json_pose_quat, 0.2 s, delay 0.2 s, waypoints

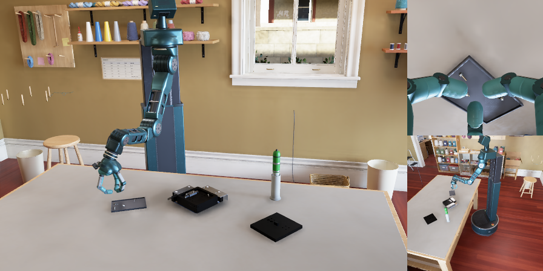R 479 -317 810, 12 11 -99, -23 97 8, 20, tips 0 -19 136, 16 9 137, -16 9 136. Base. Camera 2050 -327 1548, -92 24 -30, 26 96 -3
{"arm": {"position": [0.479, -0.317, 0.810], "rotation": [0.066, -0.113, 0.990, 0.050], "gripper": 0.020, "thumb": [0.000, -0.019, 0.136], "index": [0.016, 0.009, 0.137], "middle": [-0.016, 0.009, 0.136]}, "base": [0.000, 0.000, 0.000]}

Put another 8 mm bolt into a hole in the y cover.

{"arm": {"position": [0.522, -0.294, 0.793], "rotation": [0.077, -0.315, 0.942, 0.089], "index": [0.016, 0.010, 0.136]}, "base": [0.000, 0.000, 0.001]}
